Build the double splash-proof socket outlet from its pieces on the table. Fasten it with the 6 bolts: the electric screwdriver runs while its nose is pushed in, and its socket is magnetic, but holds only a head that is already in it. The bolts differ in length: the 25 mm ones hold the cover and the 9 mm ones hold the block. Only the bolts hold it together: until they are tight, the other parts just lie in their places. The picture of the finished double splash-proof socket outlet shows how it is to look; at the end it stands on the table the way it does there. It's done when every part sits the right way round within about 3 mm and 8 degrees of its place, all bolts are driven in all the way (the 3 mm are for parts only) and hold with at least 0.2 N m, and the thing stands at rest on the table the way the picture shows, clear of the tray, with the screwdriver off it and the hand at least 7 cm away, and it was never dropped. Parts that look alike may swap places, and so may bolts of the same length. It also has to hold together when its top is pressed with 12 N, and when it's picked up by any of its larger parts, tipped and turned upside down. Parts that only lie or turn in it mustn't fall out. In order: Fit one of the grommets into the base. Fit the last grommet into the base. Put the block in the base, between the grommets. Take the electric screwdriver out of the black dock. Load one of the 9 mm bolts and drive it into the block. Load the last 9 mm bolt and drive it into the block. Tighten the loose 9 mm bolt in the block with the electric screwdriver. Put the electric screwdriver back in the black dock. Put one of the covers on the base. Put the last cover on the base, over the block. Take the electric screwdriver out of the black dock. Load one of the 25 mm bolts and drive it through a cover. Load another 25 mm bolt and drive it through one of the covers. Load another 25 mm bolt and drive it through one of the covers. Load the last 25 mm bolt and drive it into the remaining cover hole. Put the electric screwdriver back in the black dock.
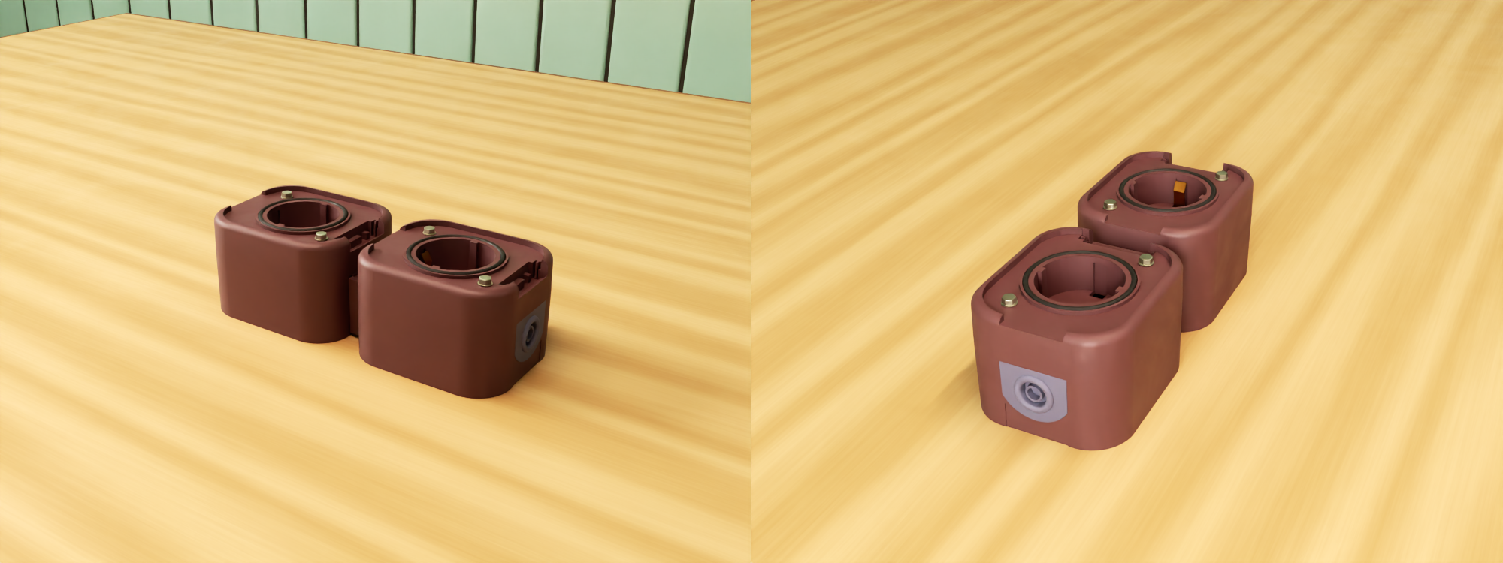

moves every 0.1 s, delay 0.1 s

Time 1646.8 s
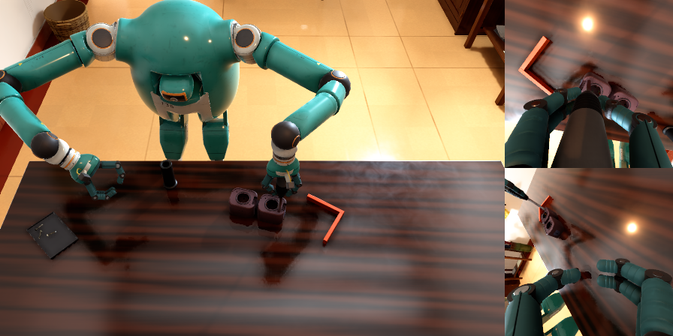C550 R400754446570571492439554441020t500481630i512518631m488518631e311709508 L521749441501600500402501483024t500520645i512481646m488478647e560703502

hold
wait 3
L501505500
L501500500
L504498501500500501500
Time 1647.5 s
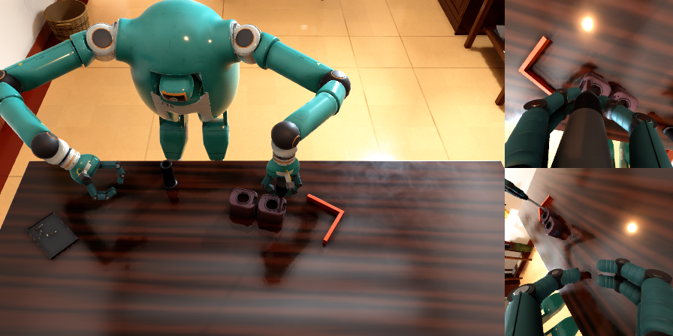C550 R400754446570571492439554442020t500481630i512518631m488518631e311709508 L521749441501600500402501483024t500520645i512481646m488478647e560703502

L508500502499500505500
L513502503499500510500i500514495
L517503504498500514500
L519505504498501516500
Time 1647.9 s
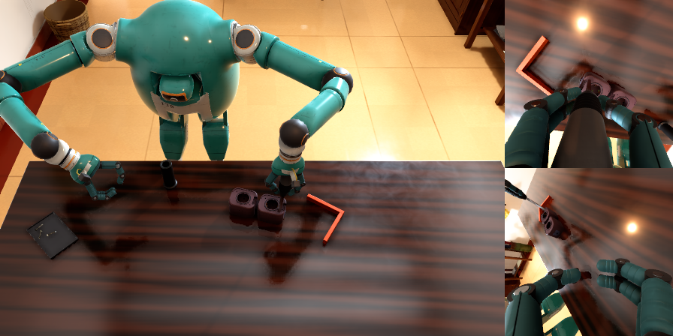C550 R400754446570571492439554442020t500481630i512518631m488518631e311709508 L524748441493600499402493483024t500521645i512481646m488478647e563702506

L520506504498501516500
L519507504498500516500
L517507504498500515500
L513505503499500511500
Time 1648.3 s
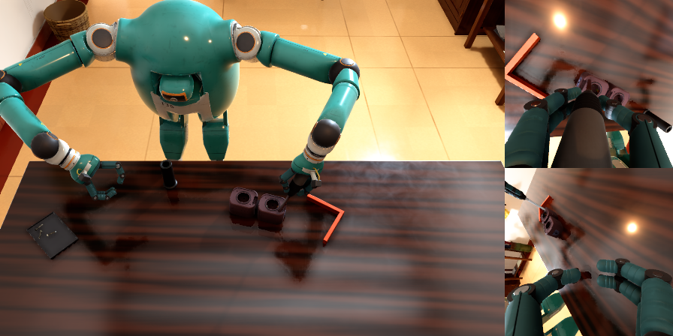C550 R400754446570571492439554442020t500481630i512518631m488518631e311709508 L531750443469595495406469484024t500521645i512481646m488479647e570702517

L507502502499500506500
L503498501
L501495501
L500494500
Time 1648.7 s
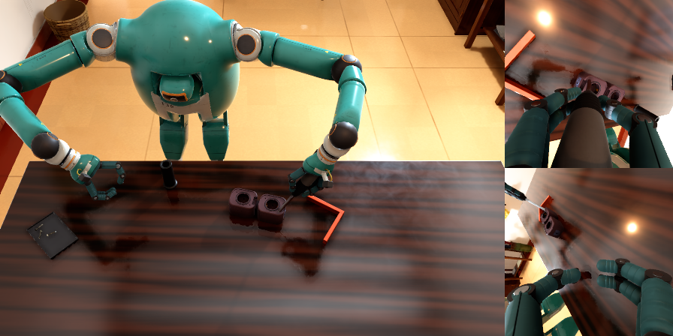C550 R400754446570571492439554442020t500481630i512518631m488518631e311709508 L534751443458591493411458485024t500521645i512481646m488478647e571702521

hold
hold
hold
hold
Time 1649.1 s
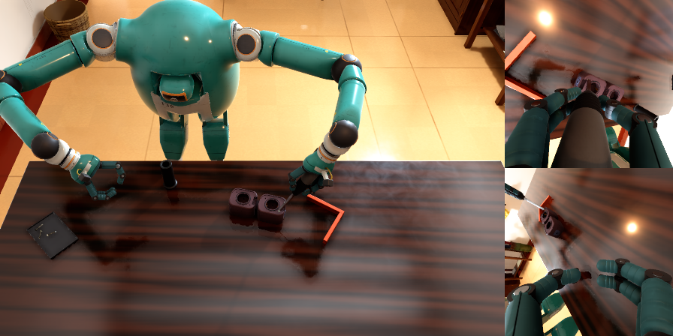C550 R400754446570571492439554442020t500481630i512518631m488518631e311709508 L534749443459591493410458485024t500521645i512481646m488478647e571702521

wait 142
Lm500517494
hold
hold
Lt500481492
hold
hold
hold
hold
hold
hold
hold
hold
hold
hold
Li500513495
hold
hold
hold
hold
hold
Li500513496
hold
hold
hold
hold
hold
hold
hold
hold
hold
hold
hold
hold
hold
hold
hold
hold
hold
hold
hold
hold
hold
hold
R500499500502502500500i500499500 L500494498502501500500i500514495
R498497500505505502500 L500483492506503500500
R495494498509510504500t500503500m500499500 L500478490508504499500
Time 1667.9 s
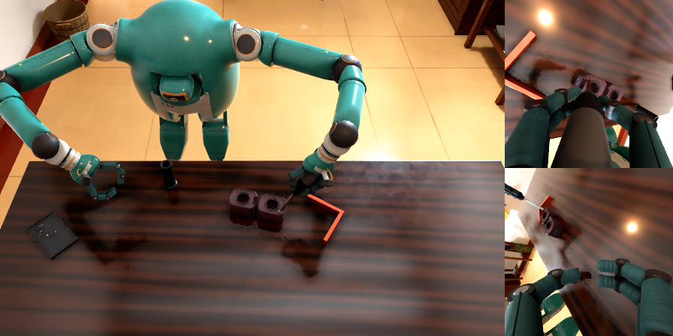C550 R400754446570571492439555443020t500481630i512518631m488518631e311709508 L534749443459591495410458485024t500521645i512481647m488478647e571702520

R491493496516517507500t500505499i500498499m500497499 L499487494
R484494495521523509500t500507497i500497498m500495498 L500495498502501500500
R477496493522527510500t500508495i500494497m500493496 L501498501501500500500
R470501490521529510500t500507496m500494497
